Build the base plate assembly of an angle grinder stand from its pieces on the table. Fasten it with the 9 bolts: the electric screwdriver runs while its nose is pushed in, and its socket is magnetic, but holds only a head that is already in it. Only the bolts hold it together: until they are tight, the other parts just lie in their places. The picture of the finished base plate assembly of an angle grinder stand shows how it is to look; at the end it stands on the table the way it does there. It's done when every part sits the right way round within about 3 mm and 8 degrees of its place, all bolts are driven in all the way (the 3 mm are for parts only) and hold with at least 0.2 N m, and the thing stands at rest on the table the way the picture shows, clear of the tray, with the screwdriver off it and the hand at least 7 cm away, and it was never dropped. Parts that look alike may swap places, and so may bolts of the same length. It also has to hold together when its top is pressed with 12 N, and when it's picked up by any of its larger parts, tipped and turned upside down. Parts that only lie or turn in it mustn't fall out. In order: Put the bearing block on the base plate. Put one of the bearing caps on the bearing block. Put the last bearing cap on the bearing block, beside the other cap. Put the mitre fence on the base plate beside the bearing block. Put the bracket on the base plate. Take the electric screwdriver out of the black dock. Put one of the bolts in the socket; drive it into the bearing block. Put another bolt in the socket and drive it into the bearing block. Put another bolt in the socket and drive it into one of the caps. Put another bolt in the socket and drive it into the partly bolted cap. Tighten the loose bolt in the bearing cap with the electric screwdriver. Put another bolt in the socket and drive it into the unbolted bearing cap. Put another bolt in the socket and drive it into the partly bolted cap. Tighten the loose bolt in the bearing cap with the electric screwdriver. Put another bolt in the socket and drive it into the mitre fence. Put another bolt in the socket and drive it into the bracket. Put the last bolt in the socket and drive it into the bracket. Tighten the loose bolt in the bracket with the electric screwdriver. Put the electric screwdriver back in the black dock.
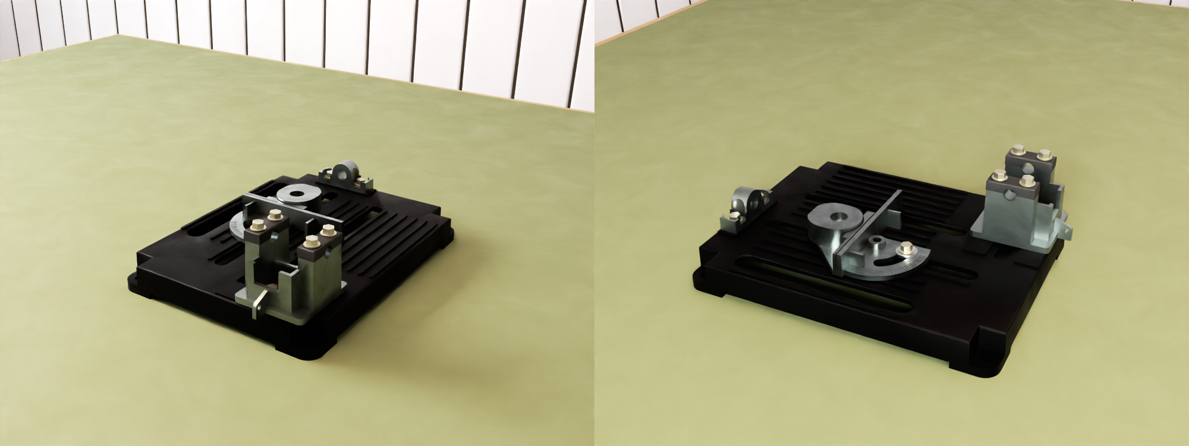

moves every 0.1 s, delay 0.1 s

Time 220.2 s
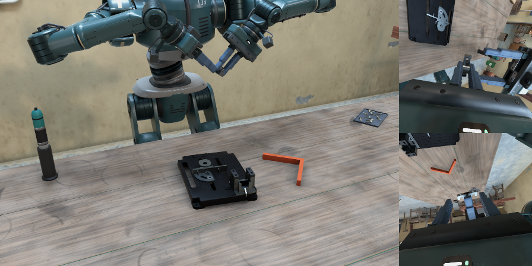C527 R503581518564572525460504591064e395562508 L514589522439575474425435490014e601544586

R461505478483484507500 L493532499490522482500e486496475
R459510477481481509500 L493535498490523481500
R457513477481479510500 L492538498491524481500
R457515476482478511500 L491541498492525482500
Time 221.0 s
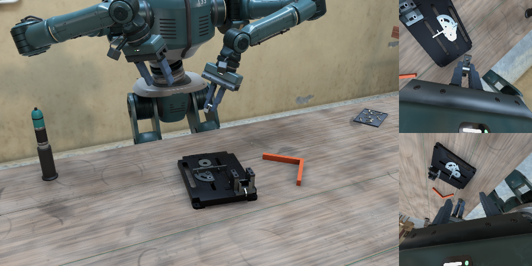C527 R468590498530595512413522545064e384560514 L506620520469594488422482560014e583548562

R463513477488475513500 L489539496498527485500
R467511481490477513500 L491538497499528486500
R472509484492480512500 L492537498500528486500
R479508489495484509500 L493534499501525488500
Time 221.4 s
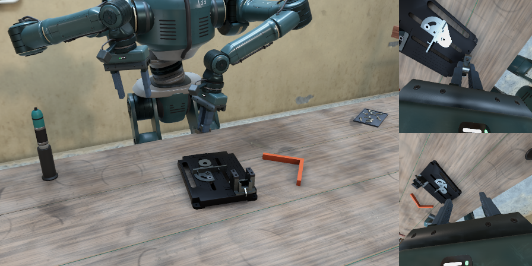C527 R453595489509600504401508510064e382560515 L501637518487599495451498587014e568553551

R487505493497490506500 L493530498502521490500
R494503496498495503500 L495523499502516493500
R498501499 L497515500501509496500
L499508500500504498500
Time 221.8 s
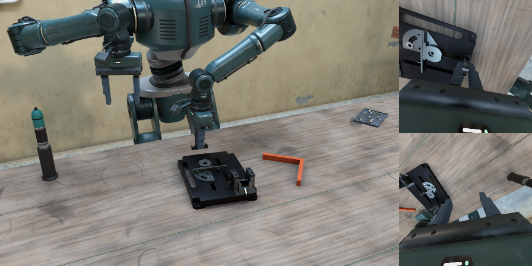C527 R448597486501600501400501496064e381560516 L498649518499600500477500597014e558559547

hold
R500500500
L500500500
hold
hold
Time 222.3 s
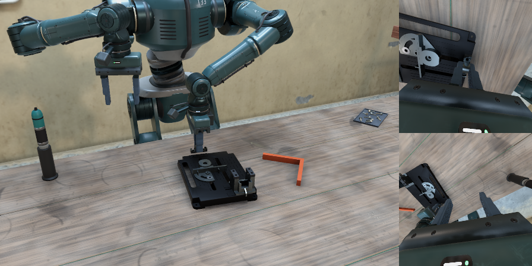C527 R448597486501600501400501496064e381560516 L498650518500600499479501598014e558559547

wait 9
L500501500
L500502500
L500504500
L500504500
L499505500
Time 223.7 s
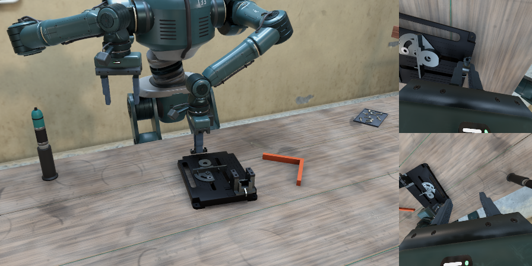C527 R448597486501600501400501496064e381560516 L498651518500600499479501598014e557560547

L499505500
L499504500
L500503500
L500503501
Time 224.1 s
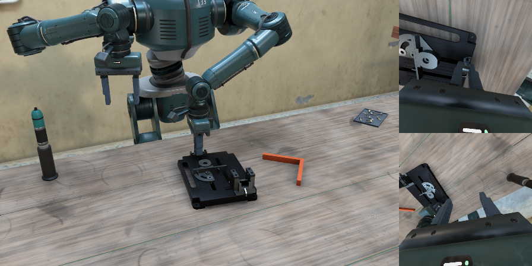C527 R448597486501600501400501496064e381560516 L498653518500600499479501598014e557561547

L500503500
L500503500
L500502500
L500500500
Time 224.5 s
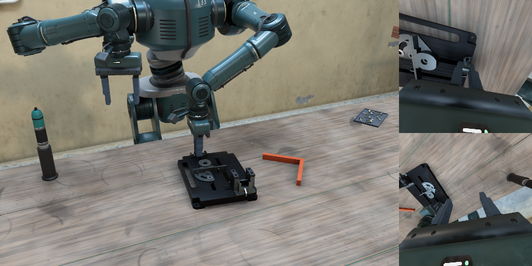C527 R448597486501600501400501496064e381560516 L498654518500600500479501598014e557562547

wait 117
L500500500500500500515
L500500500500500501508
hold
hold
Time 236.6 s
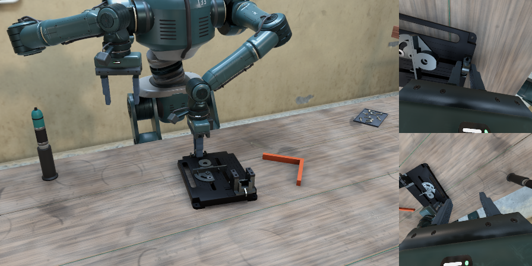C527 R448597486501600501400501496064e381560516 L498654518500600499479500598022e557562547

hold
R495499501 L500497500
R489497503500499500503 L500493501
R477495505500497500500 L504485502500501500500
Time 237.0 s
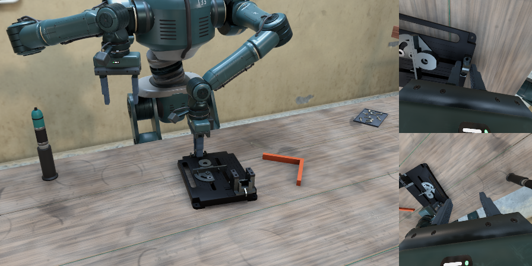C527 R446596487501600501400501496064e380560517 L498653518499600499479500598022e558561547

R465494507500495500493 L510478503
R455495509500493500500 L519473505500502500500
R450497510500492500491 L528470508500504499500
R449499510500492500500 L535470509500507499500
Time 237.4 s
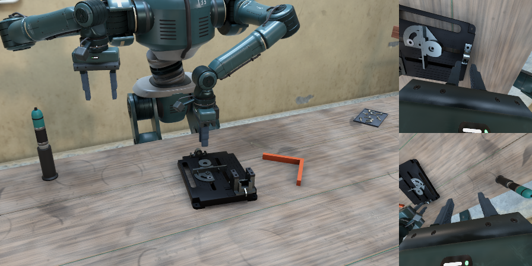C527 R428594490501600501401501486053e367559530 L505642520499600499482501598022e566553551

R449501510500493500497 L539471509500508500500
R449503510500493500500 L541472509501508500500
R449504510500492501497 L542472510501508500500
R449506510500492501500 L544472512500508500500
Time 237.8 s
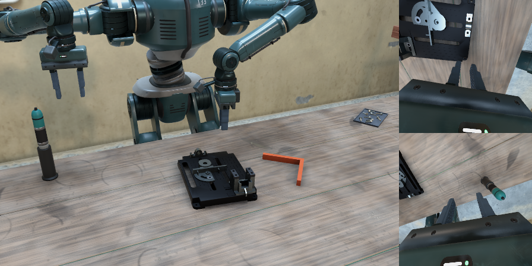C527 R409595494502600500403502477047e358558544 L520631523499600499493501600022e578547558

R450509510501492500500 L546473513500508500500e533482537
R455511509501492500500e490498536 L547474513501508499500
R461512507500493501500 L546474512501507499500
R472510504500495501500 L546474512501507500500e525492541
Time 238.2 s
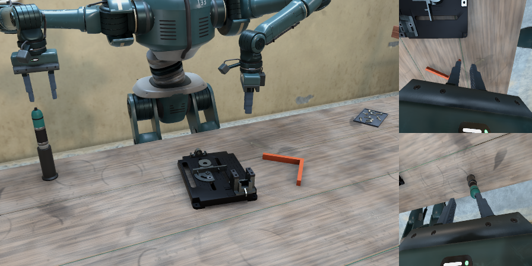C527 R388600499501600501406501465047e351556564 L541618529499600499506501600022e595540578

R484506503500497500503e498499512 L546474511500508500500
R493503502 L546476511500508499500e519495540
R498501501500500500497e499503502 L546476511501508499500
L546475511501508499500
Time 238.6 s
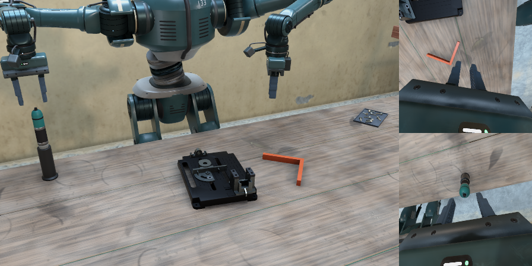C527 R383601500501600501407502462050e351555567 L558608534499600499516501599022e602538592

L544477513501509500500
L539478511500509500500
L533481509500508499500
L524486506500505499500
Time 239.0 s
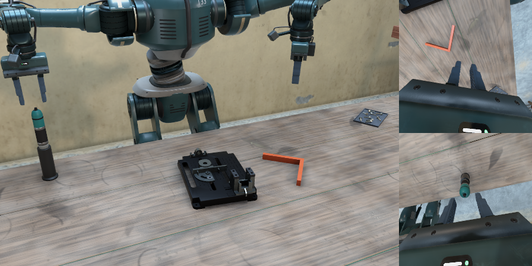C527 R383601500501600501407502462046e351555567 L576599539499600499528501596022e607539607

L514491503500503500500
L507496501
hold
L500500500
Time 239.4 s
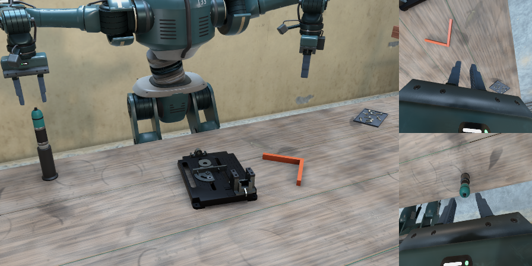C527 R383601500501600501407502462046e351555567 L581596540499600499532501595022e608540612

hold
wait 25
R500502499
R501505499
R502512500
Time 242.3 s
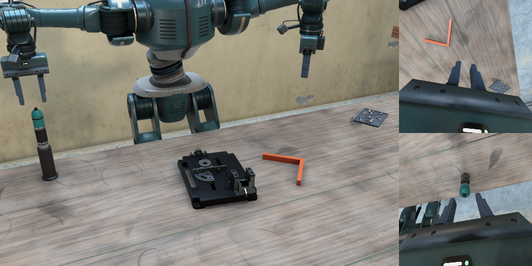C527 R383601499501600501407502462046e351555567 L581596540499600499532501595022e608540612

R502520500
R501527499
R500532499
R500534500
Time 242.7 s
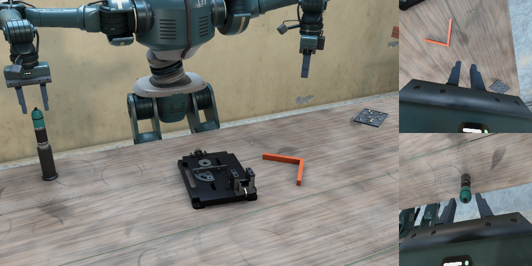C527 R384609499501600501407501462046e351555567 L581596540499600499532501595022e608540612

R500532501
R500525501
R500517500
R500509500
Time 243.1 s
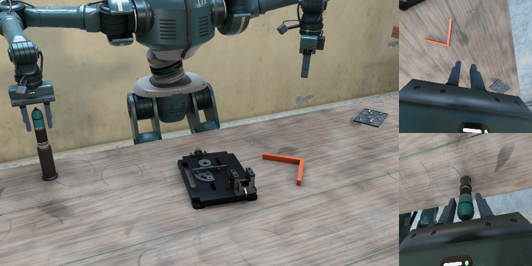C527 R384623499501600502407502462046e351554566 L581596540499600499532501595022e608540612

hold
hold
R500499500500500500460
R500500500500500500460
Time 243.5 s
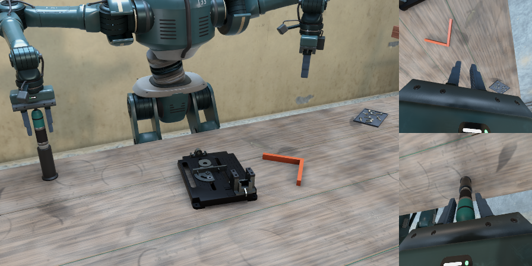C527 R384625499501600501407502462046e351554566 L581596540499600499532501595022e608540612

R500500500500500500460
R500500500500500500464
hold
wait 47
R500496500
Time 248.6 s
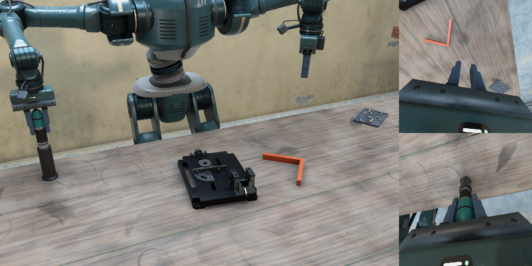C527 R384625499501600501407501462030e351554566 L581596540499600499532501595022e608540612

R500491500
R501483500e499503504
R502476501
R501468500
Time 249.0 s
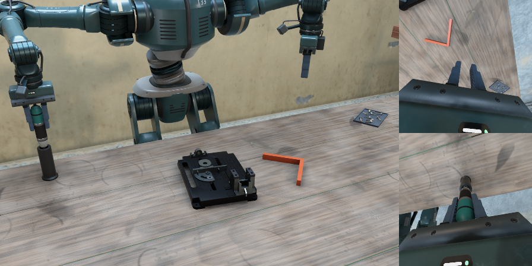C527 R384618499501600501407502462030e351555567 L581596540499600499532501595022e608540612

R500463500
R500459499
R501457500
R507461500500498501500
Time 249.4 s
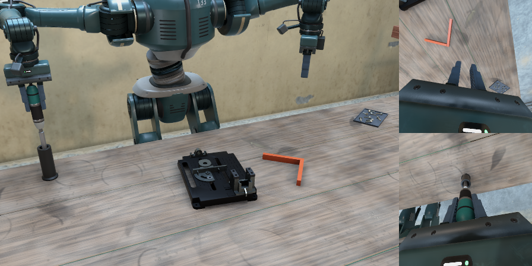C527 R384602499501600501407502462030e351555567 L581596540499600499532501595022e608540612

R516467501500496501500
R530477503500494500500
R540486504500492500500
R547492504500492500500
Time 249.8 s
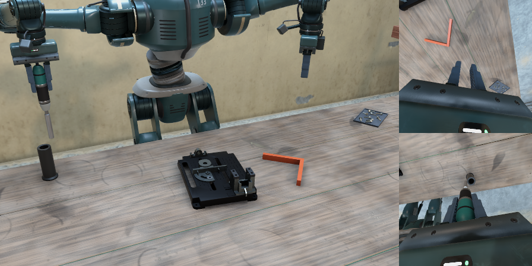C527 R393592500500600501410501456030e352555562 L581596540499600499532501595022e608540612

R550495503500492499500
R551495503500493499500
R551495503500494500500
R552494504500494500500e523502457
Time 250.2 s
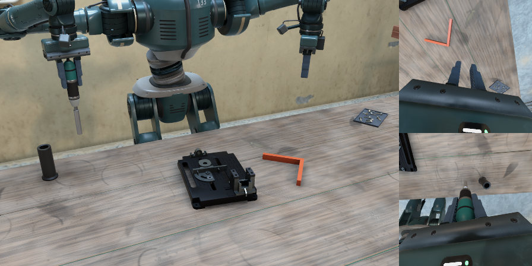C527 R417589502500600501416501446030e358558543 L581596540499600499532501595022e608540612

R552494505500494500500
R553494505500494499500e532499457
R553495504500494499500
R553495504500494500500e540496461
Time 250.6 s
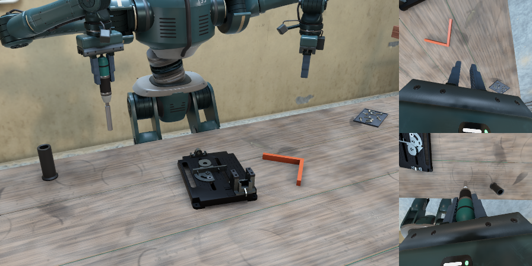C527 R437587503500600501420501439030e368558529 L581596540499600499532501595022e608539611

R553496505500494500500e541489465 Le498502500
R552495505500494499500e541481471
R551494505500495500500e543482475
R552492504500494499500e545478479 Le498500500
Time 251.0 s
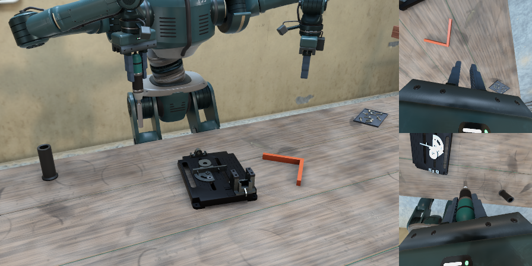C527 R459586505500600501426501433030e385554513 L581596540499600499532501595022e609539611

R551494504500493500500e546479483
R551493504500493499500
R550495505500493499500
R545495505500493499500
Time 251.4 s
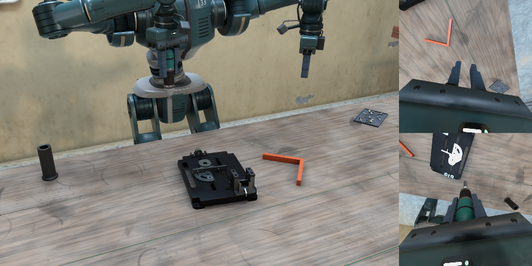C527 R483583507500600502434501425030e410545504 L581596540499600499532501595022e608539612

R538496503499494500500
R525497501
R514498500500498499500
R505499500
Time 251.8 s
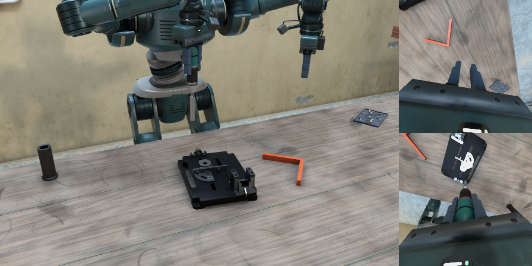C527 R495582507500600501438501421030e422544502 L581596540499600499532501595022e608539612

R501499500
hold
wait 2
B500501500
B500505500
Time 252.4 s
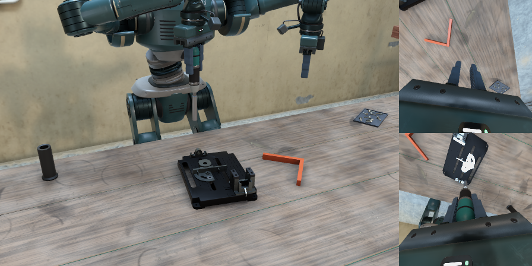C527 R496582507501600501439501421030e422544502 L581596540499600499532501595022e608539612

B500511500
B500517500
B500523500
B500528500
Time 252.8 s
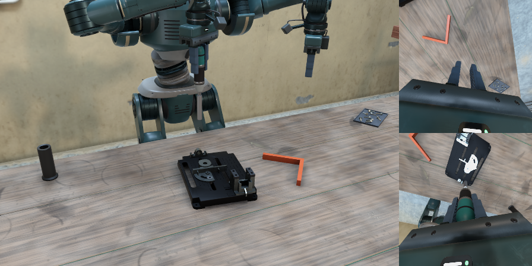C527 R501582510501600501439501421030e428544505 L587596542499600499532501595022e614539614

B500532500
R501499500 B500534500
B500536500
B500536500
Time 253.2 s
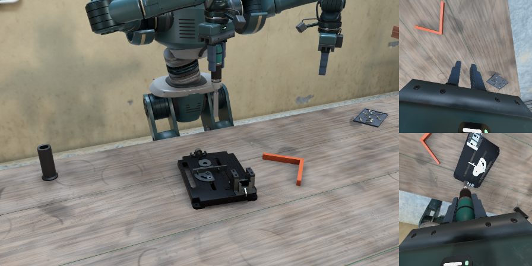C527 R513582514501600501439501421030e438544509 L599596547499600499532501595022e624539618

B500536500
B500534500
B500531500
B500527500
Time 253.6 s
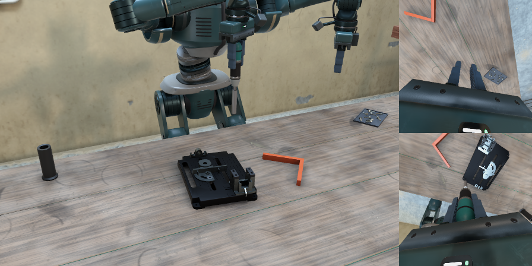C527 R528582521501600501439501421030e455544515 L614596553499600499532501595022e641539625

B500523500
B500518500
B500512500
hold
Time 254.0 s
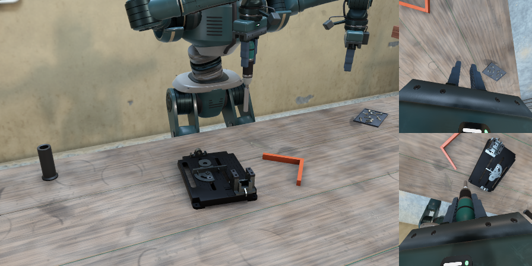C527 R536582523500600501439501421030e461544518 L621596556499600499532501595022e647539628

hold
hold
hold
hold
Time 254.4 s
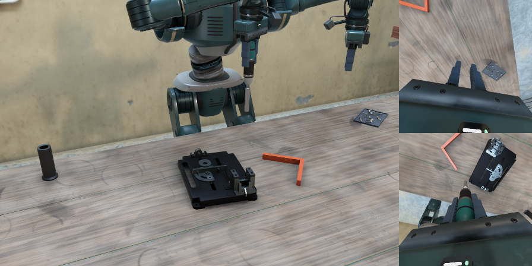C527 R536582523501600501439501421030e462544518 L621596556499600499532501595022e648539628

hold
hold
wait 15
L503502502500501500500
L507505505500502500505
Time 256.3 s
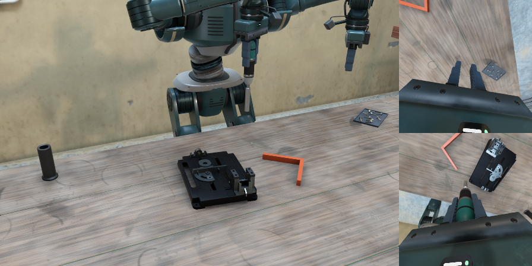C527 R536582524501600501439501421030e462544518 L622596556499600499533501595022e649540628

R500499500 L516510510500504500500
L525515515500505500510
L532520519500506500500
R500499500 L535523522500506500507
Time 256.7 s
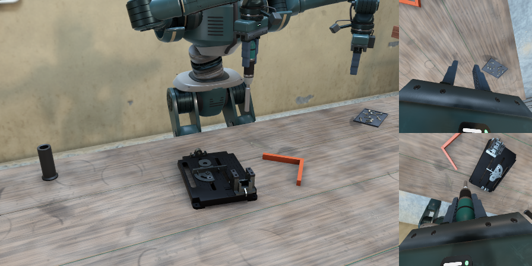C527 R536582523501600501439501421030e462544519 L629601561499600499538501593036e650543633

L537524523500506500500
L538525524500506500508
L538525523500505500500
L537525521500505499507
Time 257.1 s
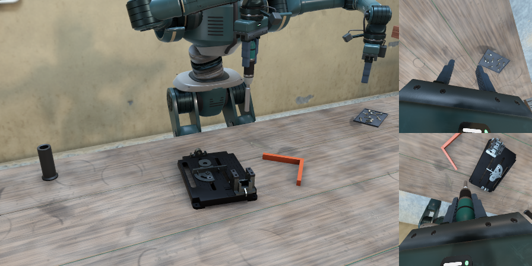C527 R536582523501600501439501421030e462544519 L645611571498600499546502589051e651551645

L537524520500505499500
L536524522500505500507
L537525523500505500500
R500499500 L537525524500505499505
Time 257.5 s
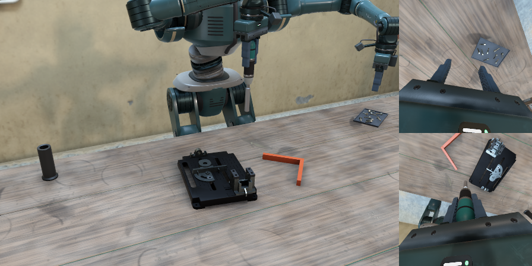C527 R536582523501600501439501421030e462544519 L663623581498600499553502585065e650557655

L536524523500505499500
L535524521500506499500
L532522518500505500500
L527519516500505500500
